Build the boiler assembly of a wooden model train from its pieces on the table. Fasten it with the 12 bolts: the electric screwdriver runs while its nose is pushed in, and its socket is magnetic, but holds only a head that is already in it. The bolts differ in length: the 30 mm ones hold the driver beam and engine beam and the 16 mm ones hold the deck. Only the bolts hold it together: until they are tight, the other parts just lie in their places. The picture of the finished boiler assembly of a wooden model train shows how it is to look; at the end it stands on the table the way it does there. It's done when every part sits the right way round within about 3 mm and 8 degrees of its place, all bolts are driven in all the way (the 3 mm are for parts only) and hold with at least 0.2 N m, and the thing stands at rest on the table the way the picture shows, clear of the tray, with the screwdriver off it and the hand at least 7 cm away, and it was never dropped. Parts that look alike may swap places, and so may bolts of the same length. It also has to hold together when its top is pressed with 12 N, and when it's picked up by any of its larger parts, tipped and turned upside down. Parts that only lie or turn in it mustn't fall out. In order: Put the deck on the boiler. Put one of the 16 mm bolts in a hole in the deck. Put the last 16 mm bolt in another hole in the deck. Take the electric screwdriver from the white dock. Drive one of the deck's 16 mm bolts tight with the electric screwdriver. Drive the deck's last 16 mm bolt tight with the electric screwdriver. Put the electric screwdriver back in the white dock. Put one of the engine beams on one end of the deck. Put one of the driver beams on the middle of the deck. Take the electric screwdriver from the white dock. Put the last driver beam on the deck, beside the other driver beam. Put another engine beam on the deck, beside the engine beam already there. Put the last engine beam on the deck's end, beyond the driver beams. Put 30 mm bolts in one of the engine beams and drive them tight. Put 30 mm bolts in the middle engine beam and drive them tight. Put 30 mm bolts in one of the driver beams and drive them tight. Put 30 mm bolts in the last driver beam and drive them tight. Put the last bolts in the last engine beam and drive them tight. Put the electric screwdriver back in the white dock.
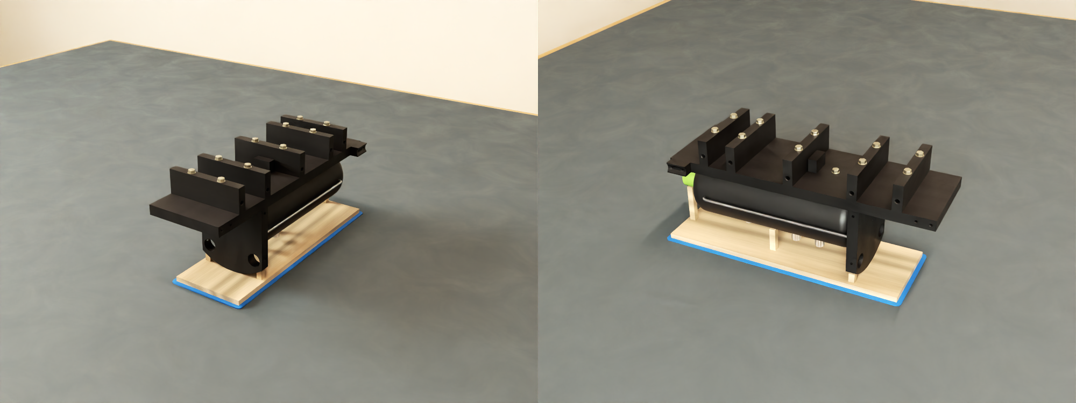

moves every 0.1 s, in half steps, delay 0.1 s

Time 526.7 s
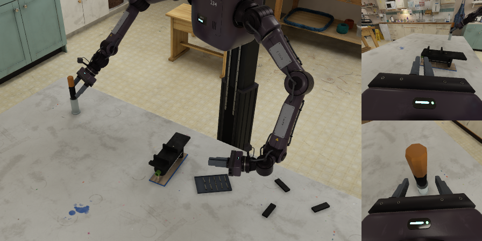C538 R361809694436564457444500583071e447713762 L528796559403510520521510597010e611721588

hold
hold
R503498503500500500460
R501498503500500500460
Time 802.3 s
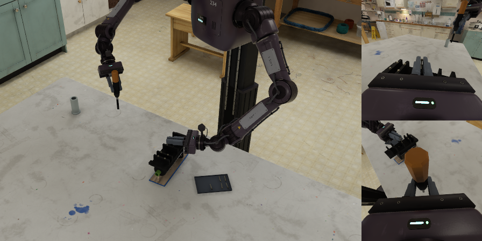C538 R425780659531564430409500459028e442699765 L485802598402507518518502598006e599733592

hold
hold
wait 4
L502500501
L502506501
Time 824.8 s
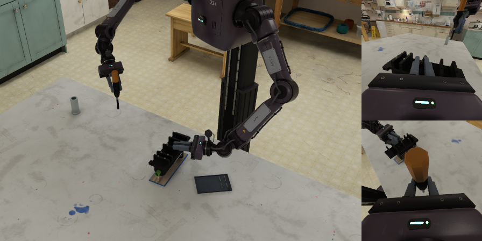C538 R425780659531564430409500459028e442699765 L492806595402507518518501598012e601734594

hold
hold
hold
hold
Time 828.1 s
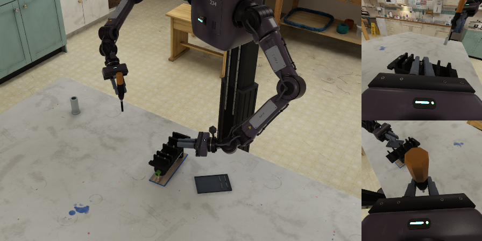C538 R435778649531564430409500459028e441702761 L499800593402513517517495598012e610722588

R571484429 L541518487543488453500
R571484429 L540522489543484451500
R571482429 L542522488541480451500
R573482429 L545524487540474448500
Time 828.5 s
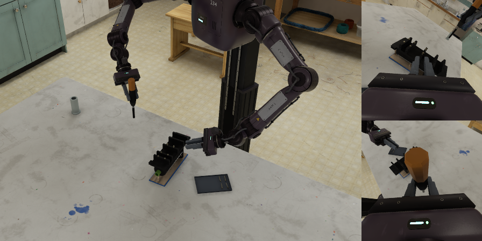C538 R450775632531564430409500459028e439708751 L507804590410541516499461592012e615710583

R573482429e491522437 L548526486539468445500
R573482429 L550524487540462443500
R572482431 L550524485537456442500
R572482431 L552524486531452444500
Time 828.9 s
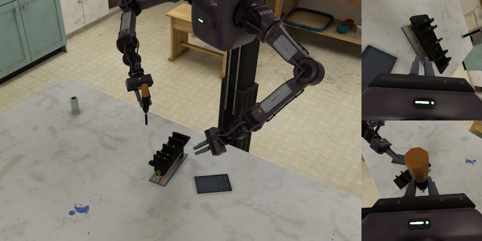C538 R466772616531564430409500459028e438713736 L518810586431571512456445571012e616702581

R572482431 L552522486528450447500
R571484433 L552518486523448449500
R560496443e513514427 L550516487517448451500
R544518460 L547518488512448453500
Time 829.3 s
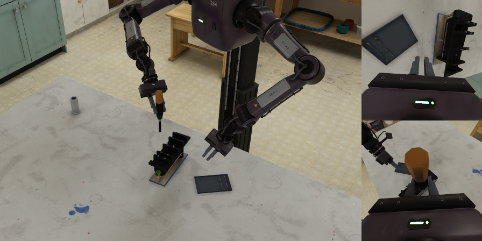C538 R482770600531564430409500459028e440718719 L530815583460591507415460535012e615702580

R524530480 L544516489507450455500
R511534496 L541514492503450458500e465536495
R503524503 L534512493500456465500
R501510507 L526508496498468475500
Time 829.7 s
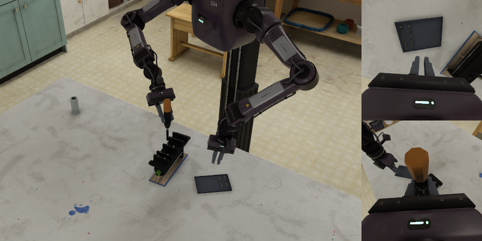C538 R487777595531565430409500459028e443721716 L539818579490599502401490498012e609708579

L518506499498480484500
L506502501499492493500
hold
R499496502 L500498504
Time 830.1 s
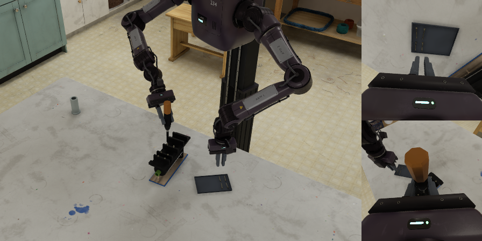C538 R487777595531564430409500459028e443721716 L542819578500600500401500485012e607711579

hold
hold
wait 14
R500500504
R500504504
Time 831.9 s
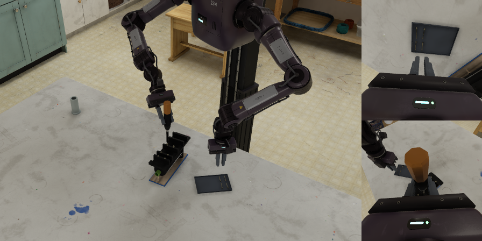C538 R487777595531564430409500459028e443721716 L542819579500600500401500486012e607711579

R498506504
R498506504
R500506504
hold
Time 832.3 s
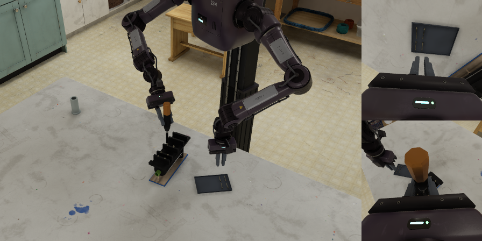C538 R486779595531564430409500459028e443722716 L542819579500600500401500486012e607711579

R500498504
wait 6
R501498503
R501500503
R503502503
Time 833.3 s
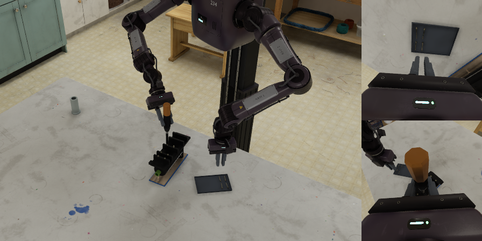C538 R486780595531564430409500459028e443722716 L542819579500600500401500486012e607711579

hold
R500500504
R500502504
hold
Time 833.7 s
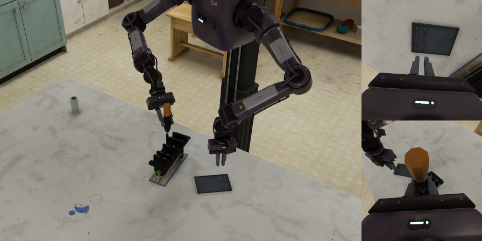C538 R486780596531564430409500459028e443722716 L542819579500600500401500486012e607711579

hold
R498504504
hold
hold
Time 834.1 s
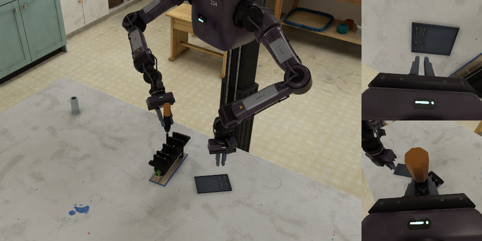C538 R486780596532564430409500459028e444722716 L542819579500600500401500486012e607711579

R498504504
hold
R500506504
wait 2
R498506504
hold
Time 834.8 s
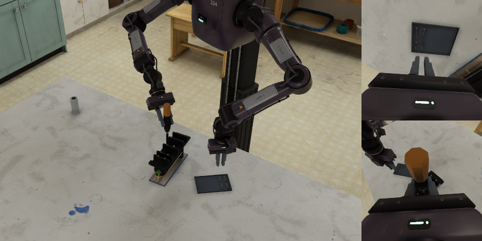C538 R486781596531564430409500459028e444723716 L542819579500600500401500486012e607711579

R500504504502500501500
R500506504
R499508506
R501508507
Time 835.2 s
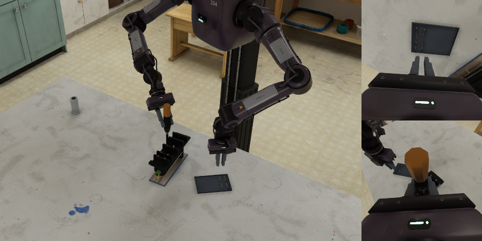C538 R486781596531564430409500459028e444723716 L542819579500600500401500486012e607711579

R501510507
hold
R499512506
hold
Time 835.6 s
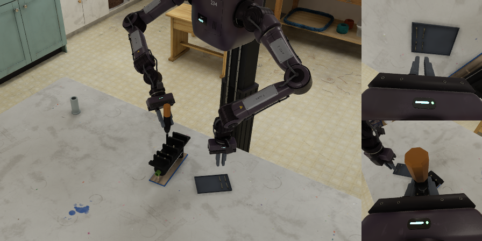C538 R486781596531564430409499459028e444723717 L542819579500600500401500486012e607711579

hold
hold
hold
R499510506
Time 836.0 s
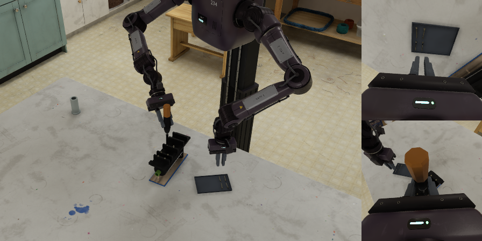C538 R486782596531564430409500459028e444723717 L542819579500600500401500486012e607711579

hold
R501510507
hold
hold
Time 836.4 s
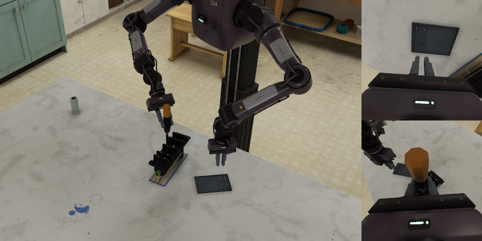C538 R486782596531564429409499459028e444723717 L542819579500600500401500486012e607711579

hold
hold
hold
hold
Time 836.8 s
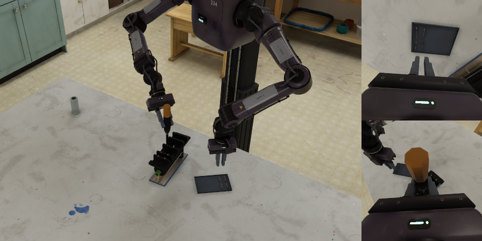C538 R486782596531564429409499459028e444723717 L542819579500600500401500486012e607711579

hold
hold
hold
hold
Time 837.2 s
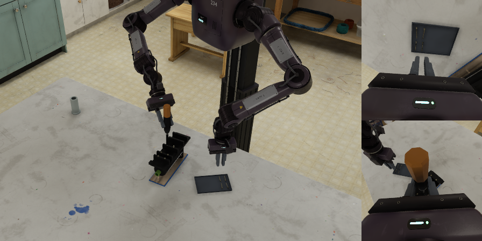C538 R486782596531564429409499459028e444723717 L542819579500600500401500486012e607711579

hold
hold
hold
hold
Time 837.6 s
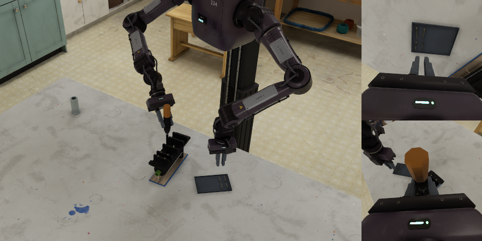C538 R486782596531564429409499459028e444723717 L542819579500600500401500486012e607711579

hold
hold
hold
hold
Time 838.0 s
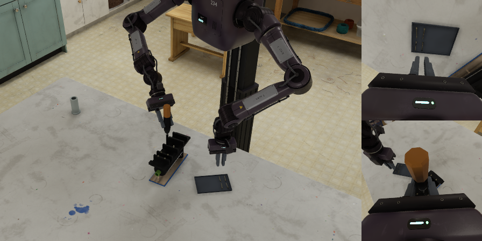C538 R486782596531564429409499459028e444723717 L542819579500600500401500486012e607711579

hold
hold
R499510506
R499512506
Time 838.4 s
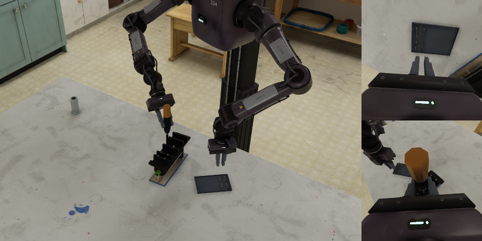C538 R486782596531564429409500459028e444723717 L542819579500600500401500486012e607711579

R501512507
hold
hold
hold
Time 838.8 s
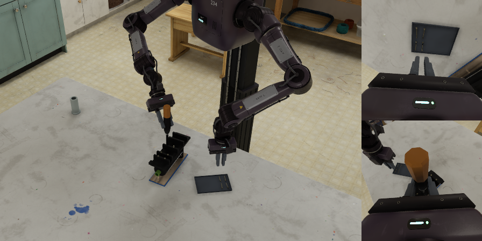C538 R486783596531564429409499459028e444723717 L542819579500600500401500486012e607711579

hold
R501510507
hold
hold
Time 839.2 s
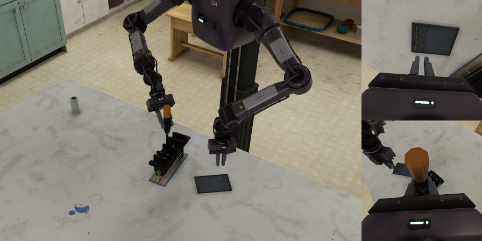C538 R486783596531564429409499459028e444723717 L542819579500600500401500486012e607711579

R499510506
hold
hold
R501510507
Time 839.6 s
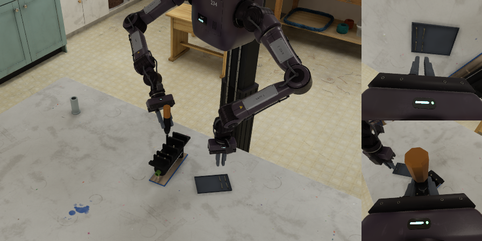C538 R486783596531564429409500459028e444723717 L542819579500600500401500486012e607711579

hold
hold
R499510506
hold
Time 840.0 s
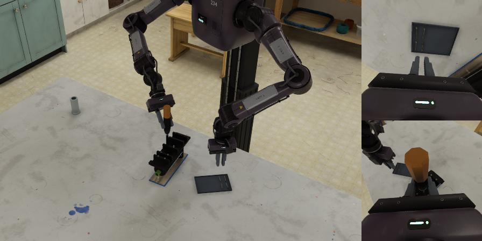C538 R486783596532564430409499458028e444723716 L542819579500600500401500486012e607711579

hold
hold
hold
hold
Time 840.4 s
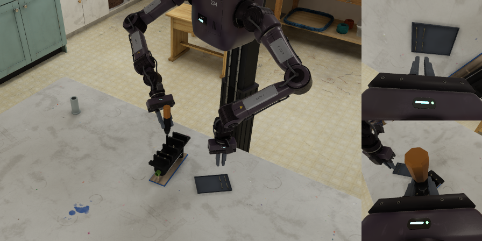C538 R486783596531564430409500459028e444723717 L542819579500600500401500486012e607711579

hold
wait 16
R499506506
R500500504
R501490503
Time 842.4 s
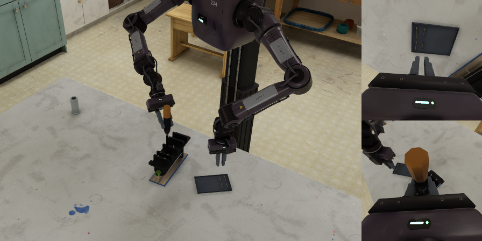C538 R486783596531564430409500459028e444723716 L542819579500600500401500486012e607711579

R501480503
R510472498
R526470490
R536482488
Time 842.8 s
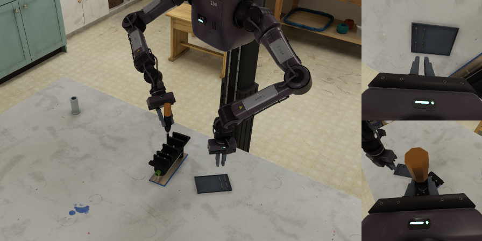C538 R489778594531565431409500459028e444722714 L542819579500600500401500486012e607711579

R532494488
R521500492
hold
hold
